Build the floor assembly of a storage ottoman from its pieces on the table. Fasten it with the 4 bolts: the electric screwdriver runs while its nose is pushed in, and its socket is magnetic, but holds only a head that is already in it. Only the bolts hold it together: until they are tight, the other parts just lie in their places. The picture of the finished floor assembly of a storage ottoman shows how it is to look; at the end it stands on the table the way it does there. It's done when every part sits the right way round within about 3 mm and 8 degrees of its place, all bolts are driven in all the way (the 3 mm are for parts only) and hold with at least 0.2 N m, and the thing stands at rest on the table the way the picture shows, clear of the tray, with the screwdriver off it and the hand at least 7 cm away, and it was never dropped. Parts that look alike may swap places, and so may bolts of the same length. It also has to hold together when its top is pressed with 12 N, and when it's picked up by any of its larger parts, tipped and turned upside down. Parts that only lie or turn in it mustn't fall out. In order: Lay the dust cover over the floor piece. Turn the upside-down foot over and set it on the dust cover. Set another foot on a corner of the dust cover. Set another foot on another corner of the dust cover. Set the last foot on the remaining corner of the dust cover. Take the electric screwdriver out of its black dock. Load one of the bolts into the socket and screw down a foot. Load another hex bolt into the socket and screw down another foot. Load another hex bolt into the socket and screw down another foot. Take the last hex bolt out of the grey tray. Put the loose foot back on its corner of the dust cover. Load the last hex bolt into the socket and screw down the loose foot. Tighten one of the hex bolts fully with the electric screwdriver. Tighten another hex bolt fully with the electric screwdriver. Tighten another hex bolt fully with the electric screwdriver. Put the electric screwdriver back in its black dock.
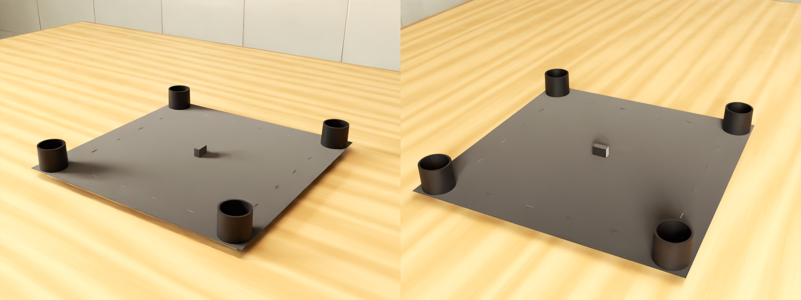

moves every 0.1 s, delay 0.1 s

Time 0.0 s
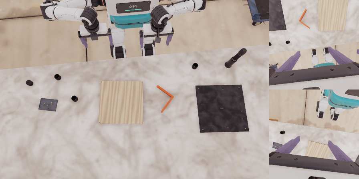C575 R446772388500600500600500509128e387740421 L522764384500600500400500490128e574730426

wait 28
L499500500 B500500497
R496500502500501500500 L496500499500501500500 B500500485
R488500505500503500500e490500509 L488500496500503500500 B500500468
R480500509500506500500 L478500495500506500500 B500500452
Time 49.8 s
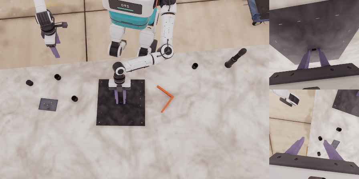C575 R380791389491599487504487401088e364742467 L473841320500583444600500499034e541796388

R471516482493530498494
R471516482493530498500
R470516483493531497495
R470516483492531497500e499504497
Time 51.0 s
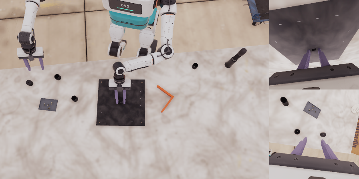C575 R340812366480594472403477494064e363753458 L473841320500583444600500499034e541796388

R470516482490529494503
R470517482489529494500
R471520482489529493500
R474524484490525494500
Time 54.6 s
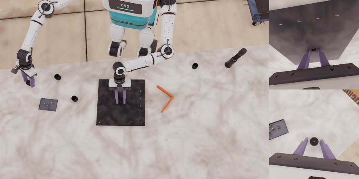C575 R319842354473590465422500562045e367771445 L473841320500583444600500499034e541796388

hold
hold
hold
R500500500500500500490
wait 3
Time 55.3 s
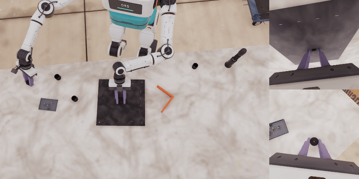C575 R319842354473590465422500562035e367770445 L473841320500583444600500499034e541796388

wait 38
R500497499 L500501498
R501492499 L500496498
R505481499500500499500 L500487498
R511471500499499498500 L499477501500500501505
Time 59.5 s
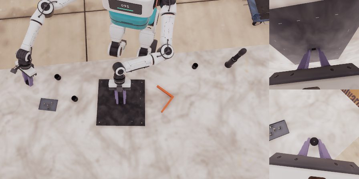C575 R319839354473590466422500562035e367770446 L473840320500583444600499499034e541795387

R522467501497497497500 L498469504502499507500
R534467502496495495500 L497465507505497514506
R543471502495494493500 L496469510507496521500
R548476501494493492500 L495476513508495526504
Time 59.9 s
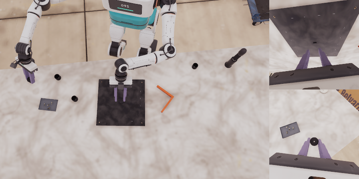C575 R333824354481589458418509557035e362761455 L472825323485585449598519504040e547791387

R551481501493493492500 L495483513509494528500
R553483501493493491500 L495486513510494528504
R553483501493492491500 L495486514511495527500
R552482502493492491500e495497515 L495485514512496526503
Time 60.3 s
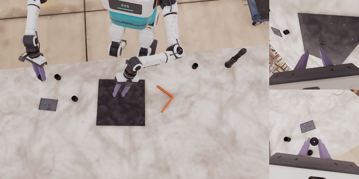C575 R353816355494586449415523548035e359759463 L470818328458580458584552516048e556797388

R551481501493493492500 L495485515514496526500
R552482501493493492500 L496485515516497526504
R551482501493492492500 L496485514517498525500
R551482501493492492500 L496484514518499523503
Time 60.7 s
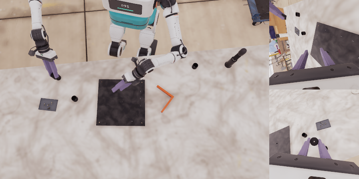C575 R376808355510580440414537535035e357758469 L468812334431566471557575534055e564806393

R551481501493493491500 L496484515519500523500
R551481502493493492500e500498503 L497484515520501522500
R551480502493493492500 L498484516521502521500
R551481501493493492500 L498483516522504520500
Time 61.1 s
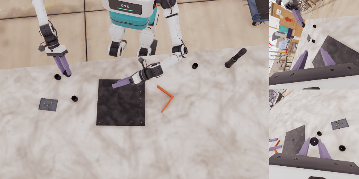C575 R398800356525571434416550521035e356758471 L466804341412545488531576557058e567814397

R551481501493493492500 L498483515522505519500
R551480502492493492500 L498483515522507518504e487515507
R551480503492493492500 L498482516523508518500
R551480503492493493500e504494492 L497481516523508517500
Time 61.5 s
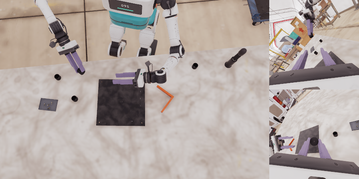C575 R421791356540559430421561507035e357757469 L466796348402519507517559579058e564820400

R551481502492493493500 L494479516521507515500
R551480502492493492500 L490478516517506513500
R547482503493494493500 L489483513511504508497
R541484503494495494500e508491488 L490488508505502504500
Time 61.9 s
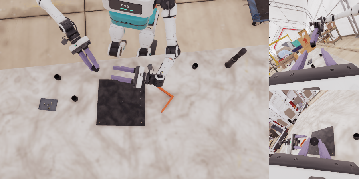C575 R443782357553546428428569492035e360755465 L462787355402494518515537592062e558825403

R531488503495496495500 L494494504
R520493502497497497500
R510497501498498498500 L499500500
hold
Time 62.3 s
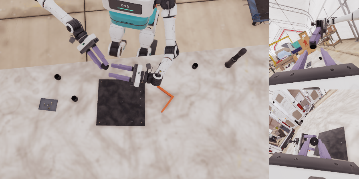C575 R455778358559538429433573483035e362752460 L460785356402492519515535592059e556826403

R500500500
hold
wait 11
L499499501
L496496502
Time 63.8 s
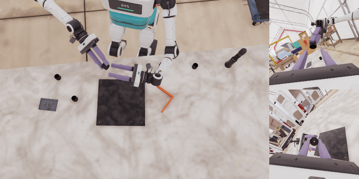C575 R455778358559537429434573483035e362752460 L460785356402492519515535592059e556826403

L492493503
L488489505
L486487506
L488489506
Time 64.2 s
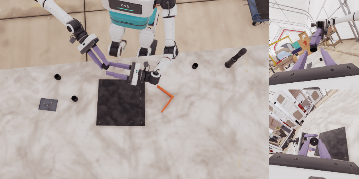C575 R455778358559537429434573483035e362752460 L456781358402492519515535592059e555825402

L492493505
L496497502
L499499500
hold
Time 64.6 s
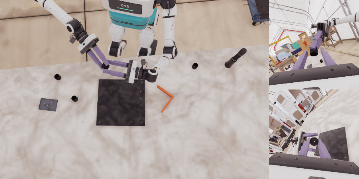C575 R455778358559537429434573483035e362752460 L453779360402492519515535592059e553824401

L500500500500500500470
hold
hold
hold
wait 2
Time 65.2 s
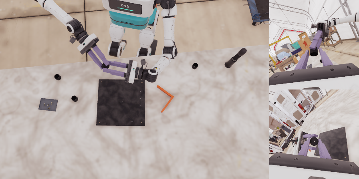C575 R455778358559537429434573483035e362752460 L453779359402492519515535592036e553824401

hold
hold
L501500500500501500492
hold
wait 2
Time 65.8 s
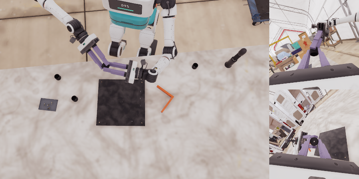C575 R455778358559537429434573483035e362752460 L453778359402492519515535592035e553824401

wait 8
R500500500500500500521
hold
hold
hold
hold
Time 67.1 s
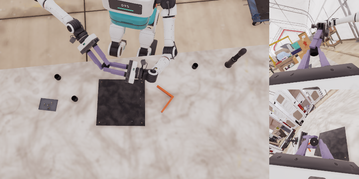C575 R455778358559537428434573483056e363752460 L453779360402492520516535592035e553824401

R500500500
hold
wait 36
R497498501 L502502499
R491496503500500501500 L506506496499499499500
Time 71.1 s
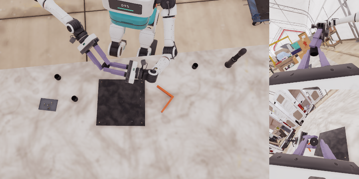C575 R455778358559537429434573483056e362752460 L453779359402492520516535592035e553824401

R483497505502501502500 L512511491495498497500
R474502506504502504504 L518515486490497494500
R466508504505504506500e493502516 L520516481486496491500
R462514503506505508500 L519517478482495489500
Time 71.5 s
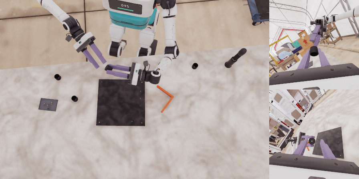C575 R448777360557541429431571486056e360754464 L458783356402498518515541590035e557823401

R458521502507506510500 L518517477479494487500e513487494
R454527501509507512500 L519517475476493485500
R452529500510507513500 L520516472474493484500
R451530500511507513500e500497504 L521517472474495483500
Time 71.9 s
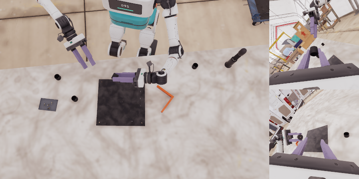C575 R429786361543556430421561500060e358755470 L467790345402520506518564574035e563817398

R450531501511508513500 L521516472475496481500
R450530502510508513500 L521516472476497480500
R450529502510508513500 L522515472476499479500
R450529503510508513504 L522516472477501478500
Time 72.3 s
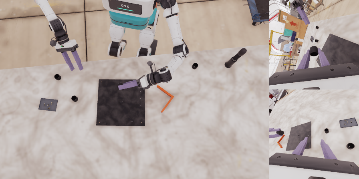C575 R408799362524573436412544517060e357755471 L476798333412545488535581547035e568809395

R451529503510508513500e503496494 L523515472479502477500
R451528503510508513500 L523515473480502477500
R451528502510508513500 L524515473481504476500
R452531502510507513504 L524515473482505475500
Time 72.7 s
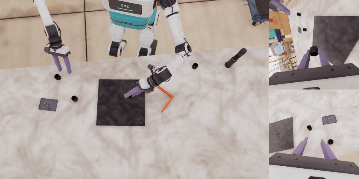C575 R386812363502585447408522533060e358754469 L486805321430566471563575518035e570800392

R458532502509506511497 L524514473483506473500
R467531502507505509500 L524514473485506473500
R479526502504504506500 L523514474487507473500
R490519501501502503507 L524515474488508472500
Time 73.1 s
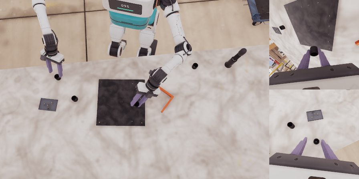C575 R368825364483590459410502543064e360756463 L497811309456579458589546495035e567792390

R498510501e498508499 L522518476489507474500
R500504501500500500500 L519522479490506478500
L513522485493504484500
L506518494
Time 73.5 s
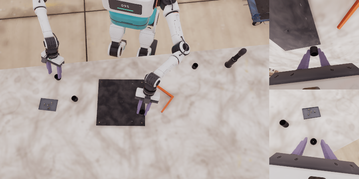C575 R365831364480590461410500545061e359759463 L506819298483583448598507479035e563788388

L501510499499500498500
L501504500
hold
hold
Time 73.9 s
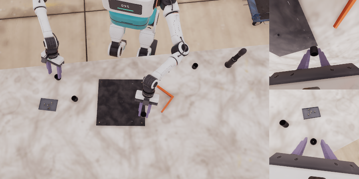C575 R365831364480590461410500545061e359759462 L508824296488583446598500478035e563790388

hold
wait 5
R500502500
R501507499
R501513499
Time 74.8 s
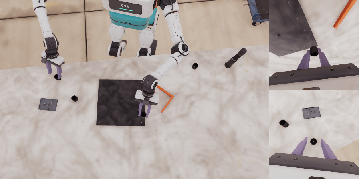C575 R365831364480590461411500545061e359759462 L508824296488583446598500478035e563790388

R500519499
R500522499
R500520499
R500513499
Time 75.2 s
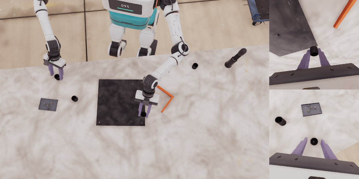C575 R365840364480590461411500545061e359761461 L508824296488583446598500478035e563790388

hold
hold
R500500500500500500468
hold
hold
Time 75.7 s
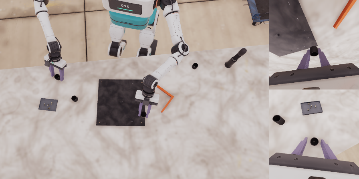C575 R365842364480590461411500545061e359763460 L508824296488583446598500478035e563790388

hold
hold
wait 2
R501500500500500500492
hold
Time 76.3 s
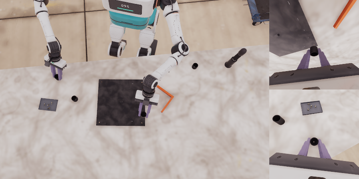C575 R365842364480590461411500545035e359763460 L508824296488583446598500478035e563790388

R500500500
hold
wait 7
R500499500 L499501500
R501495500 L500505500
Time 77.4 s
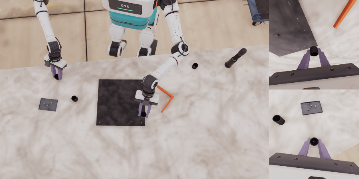C575 R365842364480590461411500545035e359763460 L508824296488583446598500478035e563790388

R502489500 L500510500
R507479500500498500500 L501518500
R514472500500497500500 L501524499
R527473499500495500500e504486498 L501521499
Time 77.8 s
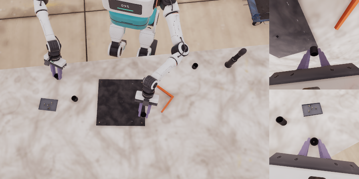C575 R367837364481590460410500544035e359761461 L508829296488583446598500478035e563792389

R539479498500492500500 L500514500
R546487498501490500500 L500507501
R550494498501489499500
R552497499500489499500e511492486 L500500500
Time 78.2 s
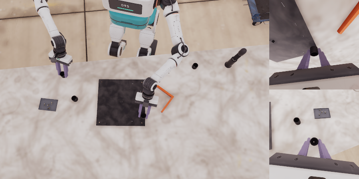C575 R382828363485590459406499533035e362756459 L508835296488583446598500478035e564795389

R552498500500489500500
R551497499500489500500
R551496499500489499500
R551497500500489499500e516492483
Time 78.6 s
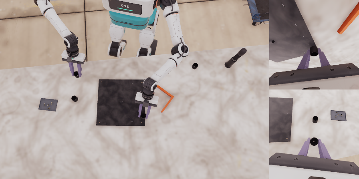C575 R405826363492590457402499517035e367753451 L508835296488583446598500478035e564795389

R552498500500489499500
R551501500500490500500
R547507500500490500500
R537516500500492499500
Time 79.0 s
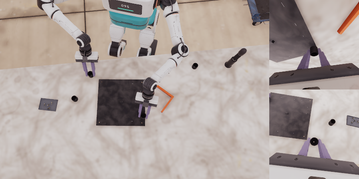C575 R427826363499590456400499502035e375750443 L508835296488583446598500478035e564795389

R525522500500495499500
R512520500500497499500
R504513500
R500507500e500500499
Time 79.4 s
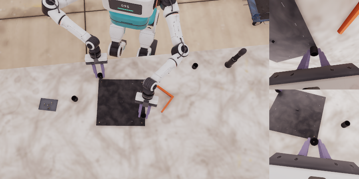C575 R439833362503590457400500493035e380753436 L508836296488583446598500478035e564795389

hold
hold
hold
hold
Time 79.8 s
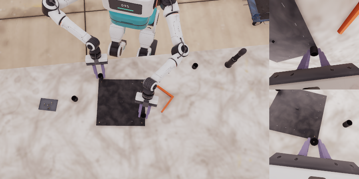C575 R439835363504590457400501492035e380753436 L508836296488583446598500478035e564795389

hold
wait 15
R500500498 L500500498
R500500493 L499500494
R501502487 L497500489
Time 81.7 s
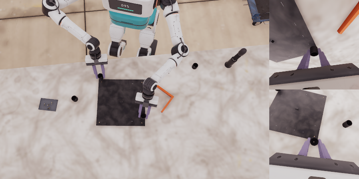C575 R439835362504590457400500492035e380753436 L508836296488583446598500478035e563795389

R502504482 L496501483
R502506484 L497503480
R501508491499500500500 L497505483499500500500
R501508498 L498506489
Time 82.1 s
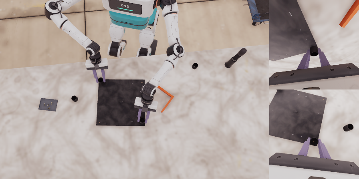C575 R440837355504590457400500492035e383755433 L507837288488583446598500478035e556793387

R500505500 L499506494
R500503500 L500505498
L500505500
L500503500
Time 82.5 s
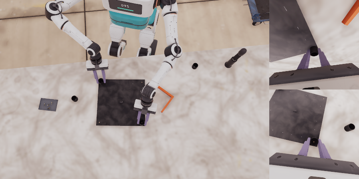C575 R440839355504590456400500492035e384757432 L506839286488583445598500478035e553793387

hold
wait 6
R500502500500500500519 L500500500500500500519
hold
hold
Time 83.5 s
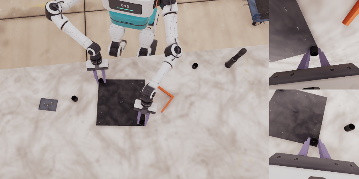C575 R440839355503590456400500492035e384757432 L506839286488583445598500478035e553793387

hold
hold
L500500500
hold
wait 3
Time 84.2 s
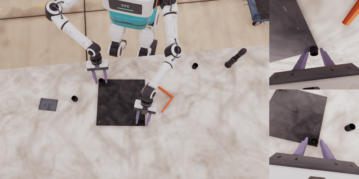C575 R440840355503590456400500492054e384757432 L506840286488583445598500478054e553793387

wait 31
R500498500 L500497500
R500494500 L500492500
R500488500 L500484500
R500481500 L501475502
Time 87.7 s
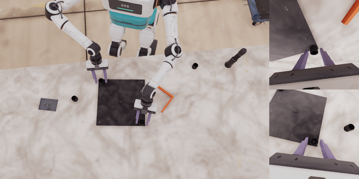C575 R440838355503590456400500492054e384756432 L506837286488583445598500478054e553792387

R500477501 L504471511
R499475501 L508473527e528502504
R500478500 L512482539
R500485500e503491502 L514493545
